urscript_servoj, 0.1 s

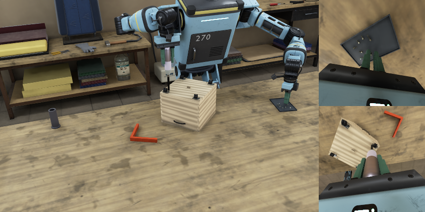R joints 127 64 -88 98 99 -104 33, 475 -392 1101, 0 0 -100, 3 -100 0, 32. L joints 84 41 -79 83 70 -80 -102, 534 270 788, 0 0 -100, -59 81 0, 10. Torso joints 447. Base. Camera 1840 -810 1622, -85 23 -47, 28 96 -5
servoj([2.2206, 1.1236, -1.5417, 1.7143, 1.7319, -1.8197, 0.5826]) # right
rq_move(180) # right
servoj([1.4621, 0.7203, -1.3789, 1.4558, 1.2241, -1.3972, -1.7800]) # left
rq_move(231) # left
set_torso([0.447])
set_base([0.000, 0.000, 0.0000])

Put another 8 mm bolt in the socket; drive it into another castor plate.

servoj([2.2200, 1.1250, -1.5405, 1.7185, 1.7329, -1.8200, 0.5856]) # right
rq_move(255) # right
